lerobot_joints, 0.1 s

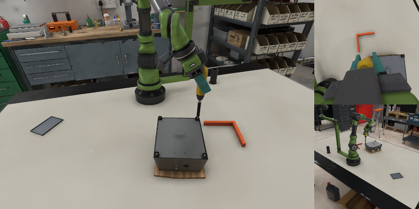R joints 27 3 31 112 12 71 -108, 360 125 232, 11 49 -86, 98 -21 0, 35. Camera 825 -128 505, -82 16 -56, 22 97 -4
{"j1.pos": 26.5, "j2.pos": 3.5, "j3.pos": 30.8, "j4.pos": 111.6, "j5.pos": 11.7, "j6.pos": 71.2, "j7.pos": -108.2, "grip.pos": 37}

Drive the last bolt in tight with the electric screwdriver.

{"j1.pos": 26.5, "j2.pos": 3.5, "j3.pos": 30.8, "j4.pos": 111.6, "j5.pos": 11.6, "j6.pos": 71.1, "j7.pos": -108.1, "grip.pos": 0}
